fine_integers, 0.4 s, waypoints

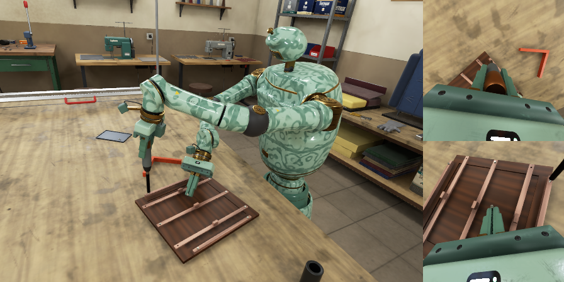R 579 229 33, 43 57 -70, 80 -60 0, 2. L 722 191 191, 17 -12 -98, -50 -87 2, 30. Base. Camera 749 913 598, -29 -84 -45, -96 28 8
57903,22905,3293,-23435,-11632,-9759,174,72229,19090,19131,29519,-7878,3060,2979,0,0,0

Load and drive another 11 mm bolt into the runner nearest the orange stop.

57927,22915,3281,-23441,-11635,-9756,0,72046,18647,19046,29618,-7926,3142,32,8,19,0
